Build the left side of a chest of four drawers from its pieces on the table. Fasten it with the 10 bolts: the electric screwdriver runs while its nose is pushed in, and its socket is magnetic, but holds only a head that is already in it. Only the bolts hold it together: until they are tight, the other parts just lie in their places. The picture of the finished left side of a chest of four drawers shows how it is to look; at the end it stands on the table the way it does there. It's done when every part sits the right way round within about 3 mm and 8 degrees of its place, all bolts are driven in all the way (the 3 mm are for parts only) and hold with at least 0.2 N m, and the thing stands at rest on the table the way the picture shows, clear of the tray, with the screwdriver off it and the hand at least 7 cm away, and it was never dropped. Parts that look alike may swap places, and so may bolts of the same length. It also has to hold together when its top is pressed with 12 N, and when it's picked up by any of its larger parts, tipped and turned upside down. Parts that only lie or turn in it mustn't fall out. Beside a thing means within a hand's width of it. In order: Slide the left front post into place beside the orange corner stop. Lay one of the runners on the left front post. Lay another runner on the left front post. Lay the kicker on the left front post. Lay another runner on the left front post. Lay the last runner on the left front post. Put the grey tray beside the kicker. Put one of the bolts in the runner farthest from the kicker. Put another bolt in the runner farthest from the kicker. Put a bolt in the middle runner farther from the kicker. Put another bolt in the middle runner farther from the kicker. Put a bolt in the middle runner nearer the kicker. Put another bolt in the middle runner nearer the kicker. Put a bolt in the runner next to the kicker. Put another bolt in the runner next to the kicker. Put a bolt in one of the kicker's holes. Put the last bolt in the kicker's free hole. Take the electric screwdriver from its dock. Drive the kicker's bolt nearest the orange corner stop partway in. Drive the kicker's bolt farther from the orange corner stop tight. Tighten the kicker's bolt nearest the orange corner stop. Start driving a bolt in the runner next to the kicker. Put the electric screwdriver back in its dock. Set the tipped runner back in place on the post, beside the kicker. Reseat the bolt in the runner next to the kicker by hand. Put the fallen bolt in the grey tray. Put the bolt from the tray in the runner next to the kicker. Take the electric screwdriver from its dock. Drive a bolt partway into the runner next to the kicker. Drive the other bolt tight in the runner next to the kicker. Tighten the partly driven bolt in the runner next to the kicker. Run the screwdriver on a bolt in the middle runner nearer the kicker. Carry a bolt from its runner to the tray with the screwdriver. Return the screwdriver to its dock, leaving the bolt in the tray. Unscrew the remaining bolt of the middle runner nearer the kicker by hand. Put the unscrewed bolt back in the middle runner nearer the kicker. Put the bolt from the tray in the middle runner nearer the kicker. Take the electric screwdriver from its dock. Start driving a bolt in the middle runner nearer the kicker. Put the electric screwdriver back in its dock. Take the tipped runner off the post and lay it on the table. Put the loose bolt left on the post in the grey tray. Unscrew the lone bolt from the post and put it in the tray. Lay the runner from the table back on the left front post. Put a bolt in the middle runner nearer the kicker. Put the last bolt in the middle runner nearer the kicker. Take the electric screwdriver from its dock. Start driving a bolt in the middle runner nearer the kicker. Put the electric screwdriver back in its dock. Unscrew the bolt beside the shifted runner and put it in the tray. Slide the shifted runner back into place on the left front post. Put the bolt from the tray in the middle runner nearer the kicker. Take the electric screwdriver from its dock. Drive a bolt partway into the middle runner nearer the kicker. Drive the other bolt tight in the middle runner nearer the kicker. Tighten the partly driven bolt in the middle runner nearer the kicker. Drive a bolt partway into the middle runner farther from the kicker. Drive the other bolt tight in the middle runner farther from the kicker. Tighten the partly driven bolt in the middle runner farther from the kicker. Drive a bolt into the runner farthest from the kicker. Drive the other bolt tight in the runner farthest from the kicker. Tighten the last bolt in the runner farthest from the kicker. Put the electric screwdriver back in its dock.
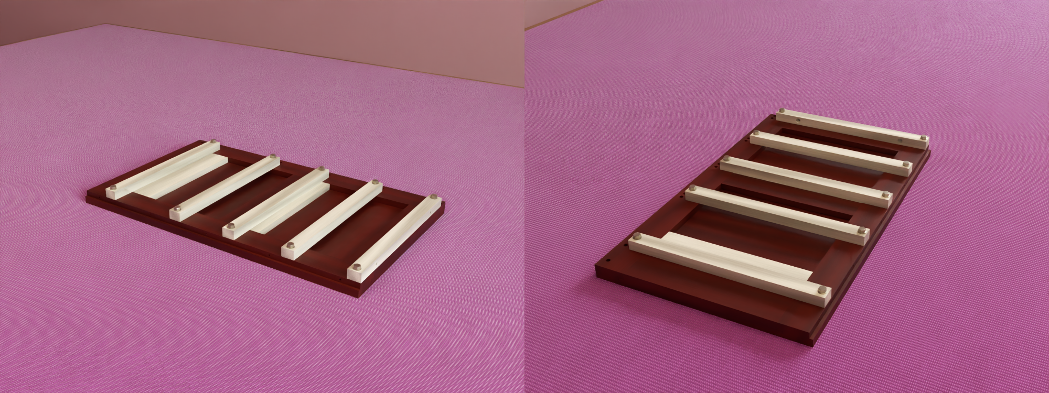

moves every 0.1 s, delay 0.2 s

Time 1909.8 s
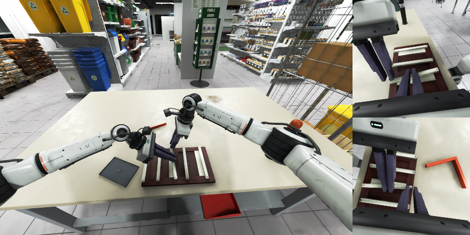C537 R495622349468595497494501600014e572562302 L498620333574568504507498400008e395568277 E496538

R501504500 L499506499
R500504500 L499507499
R500503500
R500503500 L499508499
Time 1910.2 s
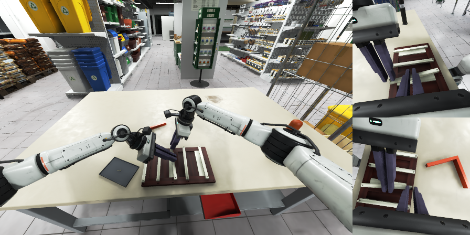C537 R495623349468595497494501600014e572562302 L498620333574567504507499400007e395569277 E496538

R500503501
R500503501 L498509499
R499503500
hold
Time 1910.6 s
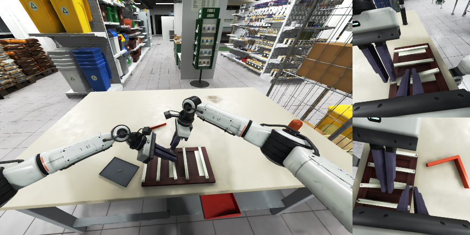C537 R495625350468595497494501600014e572563302 L498620333574567504507499400008e395569277 E496538

R500502501
hold
hold
hold
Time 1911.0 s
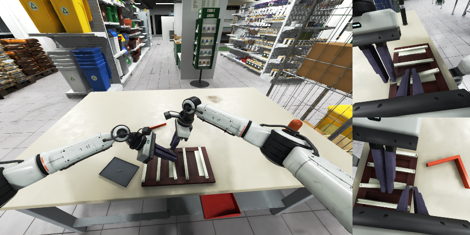C537 R495625350468595497494501600014e572563302 L498620333575567504507499400008e395569277 E496538

hold
hold
hold
hold
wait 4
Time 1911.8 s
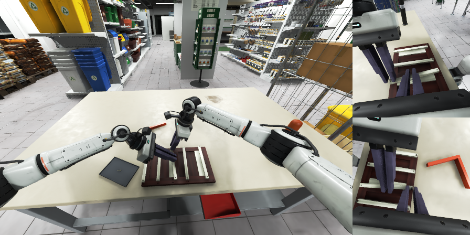C537 R495625350468595497494501600014e572563302 L498620333575567504507499400008e395569277 E496538

hold
hold
hold
hold
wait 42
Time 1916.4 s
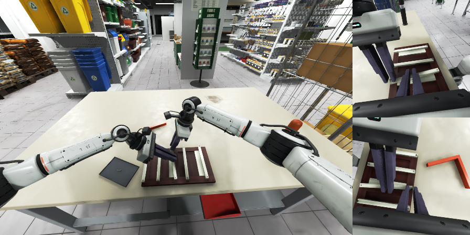C537 R495625350468595497494501600014e572563302 L498620333575567504507499400008e395569277 E496538

hold
hold
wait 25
R500502500500504500500
R500502500500511500500
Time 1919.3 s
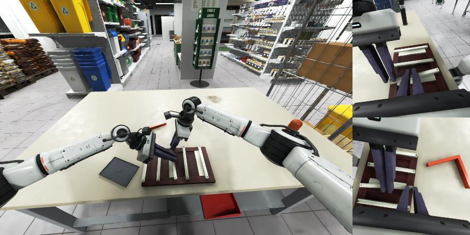C537 R495625350468595497494501600014e572563302 L498620333575567504507499400008e395569277 E496538

R499502500500515500500 L498508499
R499502500500516500500 L498507499
R499502500500516500500
R498502500500515501500 L499506499
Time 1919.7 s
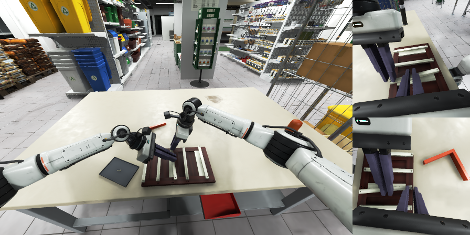C537 R495625350469595502510501599014e574564302 L498620333574567504507499400008e395569277 E496538

R498502500500514501500
R497503500499513501500
R497503500499509500500
R496504500
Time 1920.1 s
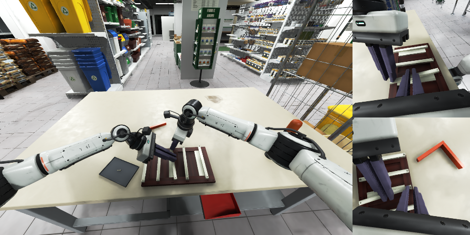C537 R496625350470595509531501595014e576565301 L498620333574567504507499400007e395569277 E496538

R496504500500501501486
hold
hold
hold
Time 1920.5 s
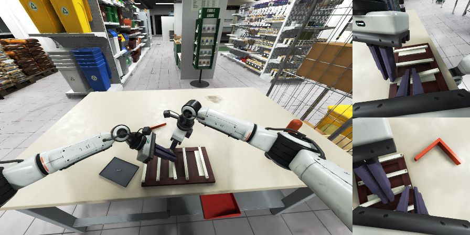C537 R496625350471595510537501593014e576565301 L498620333574567504507499400007e395569277 E496538

hold
hold
hold
hold
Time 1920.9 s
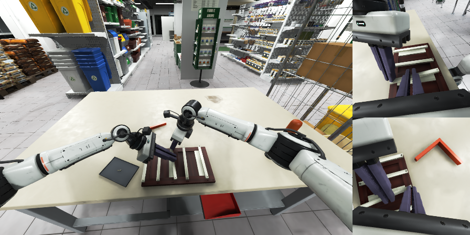C537 R496625349471595510537501593005e576565301 L498620333574567504507499400007e395569277 E496538

hold
hold
hold
hold
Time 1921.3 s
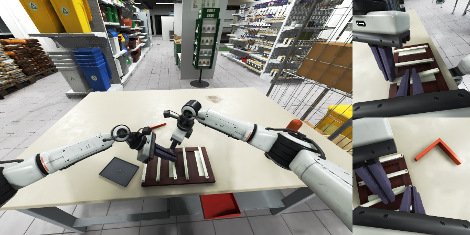C537 R496625349471595510537501593005e576565301 L498620333574567504507499400007e395569277 E496538

hold
hold
hold
hold
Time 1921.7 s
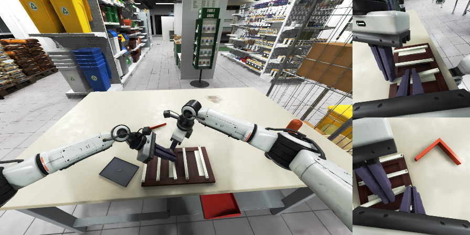C537 R496625349470595510537501593005e576565301 L498620333574567504507499400007e395569277 E496538

hold
hold
hold
hold
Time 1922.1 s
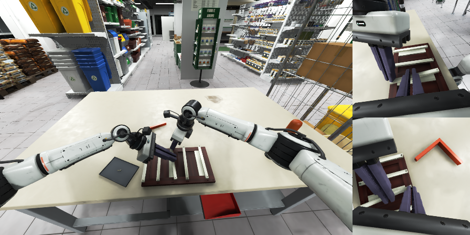C537 R496625349470595510537501593005e576565301 L498620333574567504507499400007e395569277 E496538

hold
hold
hold
hold
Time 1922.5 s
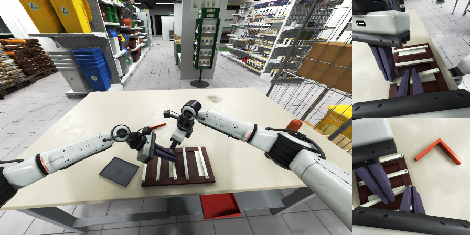C537 R496625349470595510537501593005e576565301 L498620333574567504507499400007e395569277 E496538

hold
hold
hold
hold
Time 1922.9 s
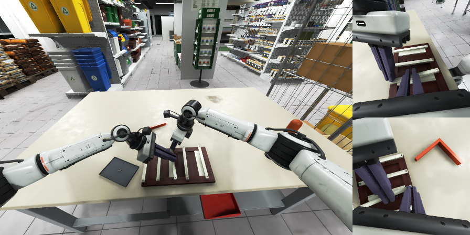C537 R496625349470595510537501593005e576565301 L498620333574567504507499400007e395569277 E496538

hold
hold
hold
hold
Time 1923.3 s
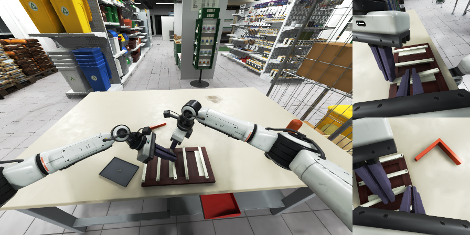C537 R496625349470595510537501593005e576565301 L498620333574567504507499400007e395569277 E496538

hold
hold
hold
hold
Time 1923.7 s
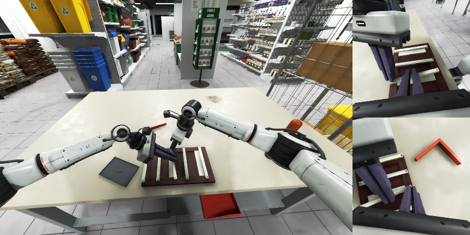C537 R496625349470595510537501593005e576565301 L498620333574567504507499400007e395569277 E496538

hold
hold
hold
hold
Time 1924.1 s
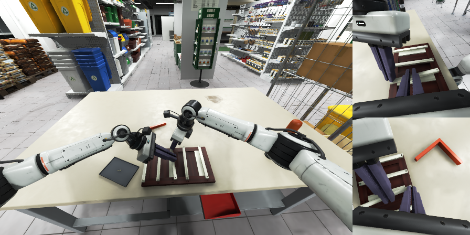C537 R496625349470595510537501593005e576565301 L498620333574567504507499400007e395569277 E496538

hold
hold
hold
hold
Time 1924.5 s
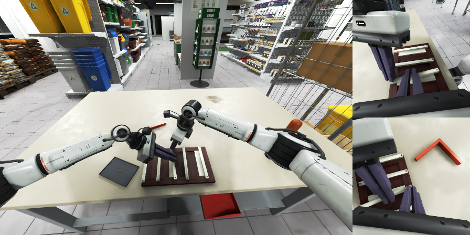C537 R496625349470595510537501593005e576565301 L498620333574567504507499400007e395569277 E496538

hold
hold
hold
hold
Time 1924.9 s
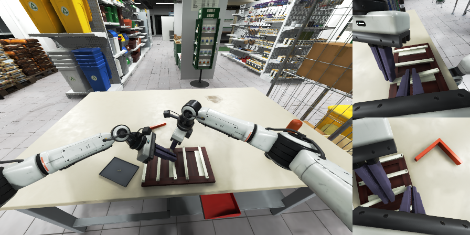C537 R496625349470595510537501593005e576565301 L498620333574567504507499400007e395569277 E496538

hold
hold
hold
hold
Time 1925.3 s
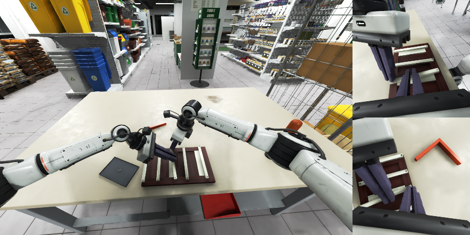C537 R496625349470595510537501593005e576565301 L498620333574567504507499400007e395569277 E496538

hold
hold
hold
hold
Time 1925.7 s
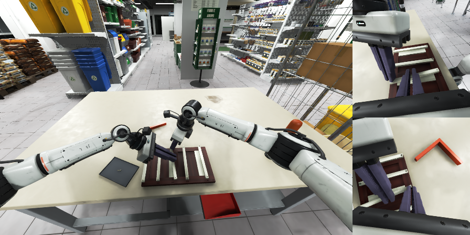C537 R496625349470595510537501593005e576565301 L498620333574567504507499400007e395569277 E496538

hold
hold
hold
hold
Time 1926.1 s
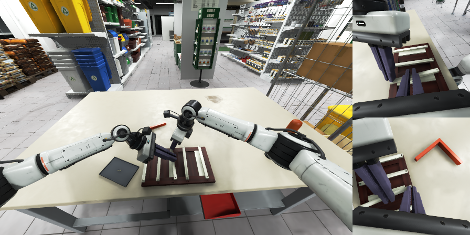C537 R496625349470595510537501593005e576565301 L498620333574567504507499400007e395569277 E496538

hold
hold
hold
hold
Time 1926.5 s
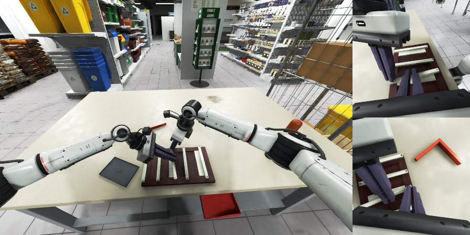C537 R495624349470595510537501593005e576565301 L498620333574567504507499400007e395569277 E496538

hold
hold
hold
hold
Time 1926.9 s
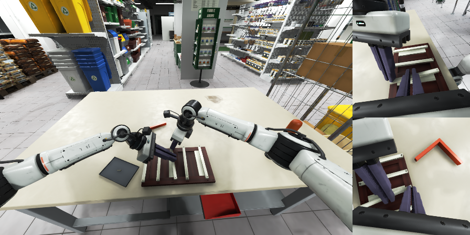C537 R495624349470595510537501593005e576565301 L498620333574567504507499400007e395569277 E496538

hold
hold
hold
hold
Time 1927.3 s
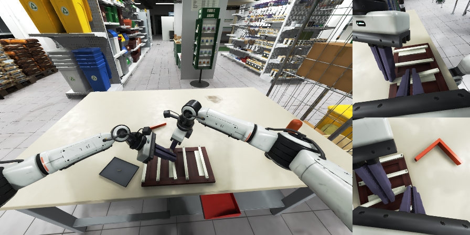C537 R495624349470595510537501593005e576565301 L498620333574567504507499400007e395569277 E496538

hold
hold
hold
hold
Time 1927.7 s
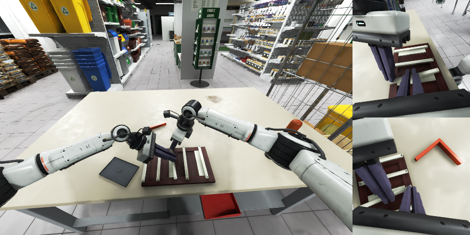C537 R495624349470595510537501593005e576565301 L498620333574567504507499400007e395569277 E496538

hold
hold
hold
hold
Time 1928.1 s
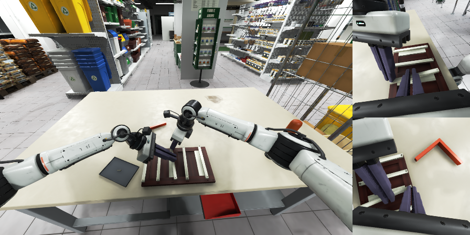C537 R495624349470595510537501593005e576565301 L498620333574567504507499400007e395569277 E496538

hold
hold
hold
hold
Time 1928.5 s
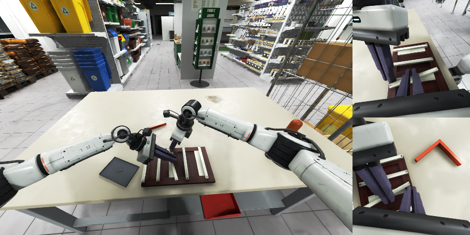C537 R495624349470595510537502593005e576565301 L498621333574568504507498400008e395569277 E496538

R500505501
hold
hold
hold
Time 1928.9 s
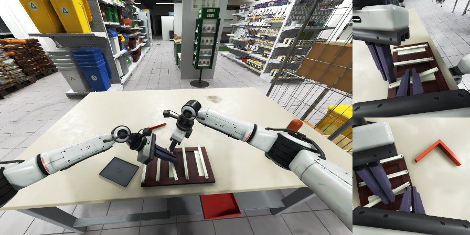C537 R495624349470595510537502593005e576565301 L498621333573568504507498400008e395569277 E496538

hold
hold
hold
hold
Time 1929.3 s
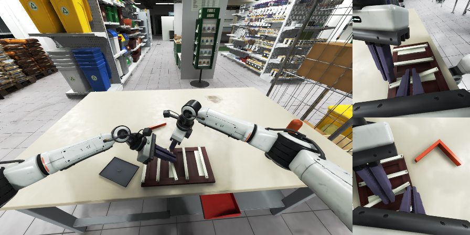C537 R495624349470595510537502593005e576565301 L498621333573568504507498400008e395569277 E496538

hold
hold
hold
hold
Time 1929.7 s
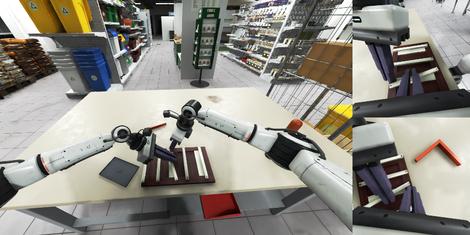C537 R495624349470595510537502593005e576565301 L498621333573568504507498400008e395569277 E496538

hold
hold
hold
hold
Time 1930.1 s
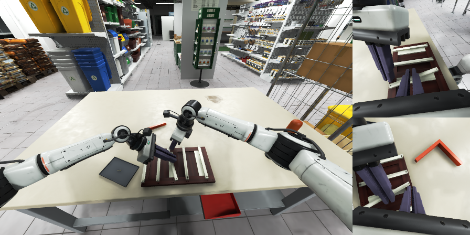C537 R495624349470595510537502593005e576565301 L498621333573568504507498400008e395569277 E496538

hold
R501504501
R501503501
R502502501
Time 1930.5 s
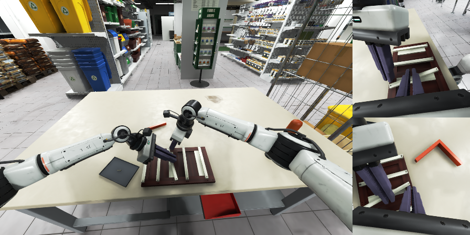C537 R495624349470595510537502593005e576565301 L498621333573568504507498400008e395569277 E496538

R502501501500499499500
R502501501500494499500
R502501501501490500500
R502500501501489500500
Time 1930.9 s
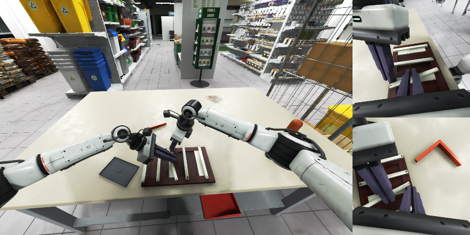C537 R495624349470595510535502594005e577565300 L498621332573568504507498400008e395569277 E496538

R502500501500488499500
R502500501500488499500
R501500501500488500500
R501500500500488500500
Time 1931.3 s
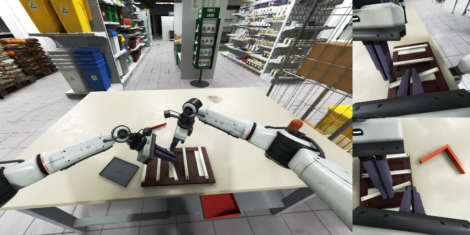C537 R495624349468595504518502598005e576564301 L498621332573568504507498400008e395569277 E496538

R500500500500488500500
R500500500501488499500
R500500500501488499500
R500500501500488500500
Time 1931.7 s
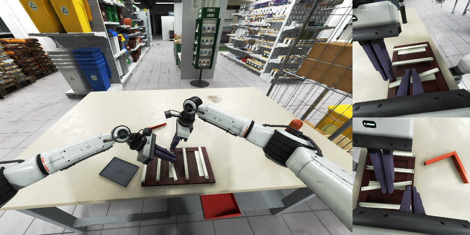C537 R496624349468595498500502600005e574563301 L498621332573568504507498400008e395569276 E496538

R500500501500488500500
R500500500500488500500
R500500500500488500500
R499500501500488500500
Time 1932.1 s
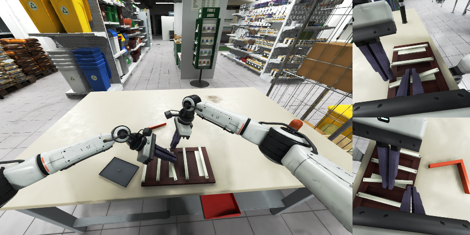C537 R496624350469595493481501598005e571562302 L498621332573568504507498400008e395569276 E496538

R499500501500488500500
R500500500500488500500
R500500500501488500500
R500500500500488500500
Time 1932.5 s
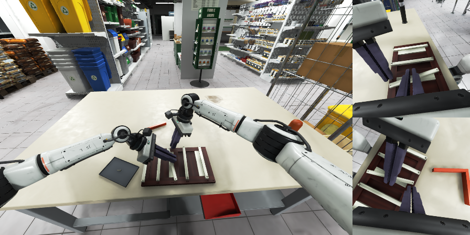C537 R496624350471595487463502593005e566560303 L498621332573568504507498400008e395569277 E496538

R499500501500488500500
R499500501500488500500
R500500500500490500500
R500500500500494500500
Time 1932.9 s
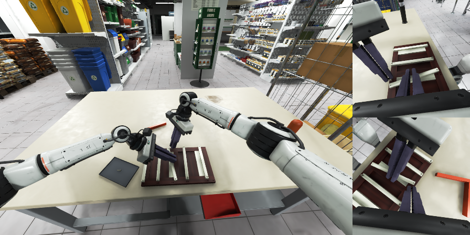C537 R496624350474595482447502585005e562559304 L498621332573568504507498400008e395569277 E496538

hold
hold
hold
hold
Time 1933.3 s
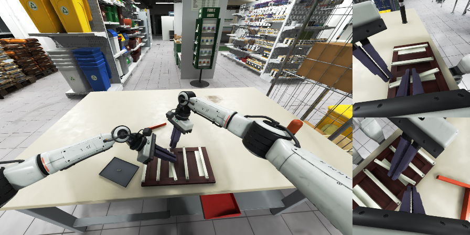C537 R496624350476595480440502580005e558558304 L498621332573568504507498400008e395569276 E496538

hold
hold
hold
hold
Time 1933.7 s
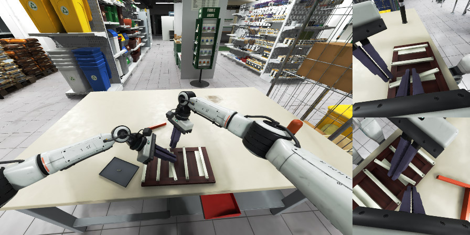C537 R496624350476595480440502580005e558558304 L498621332573568504507498400008e395569276 E496538

hold
hold
hold
hold
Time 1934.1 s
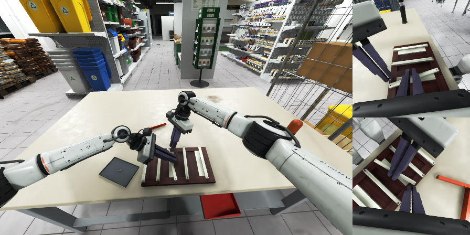C537 R496624350476595480441502580005e558558304 L498621332573568504507498400008e395569276 E496538

hold
hold
hold
hold
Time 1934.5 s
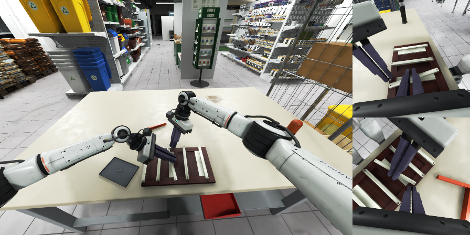C537 R496624350476595480441502580005e558558304 L498621332573568504507498400008e395569276 E496538

hold
hold
hold
hold
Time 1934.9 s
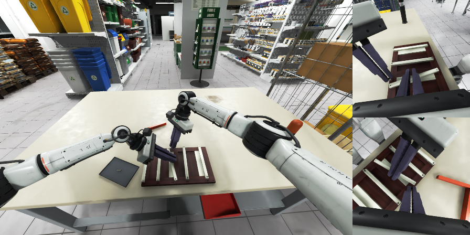C537 R496624350476595480441502580005e558558304 L498621332573568504507498400008e395569276 E496538

hold
hold
hold
hold
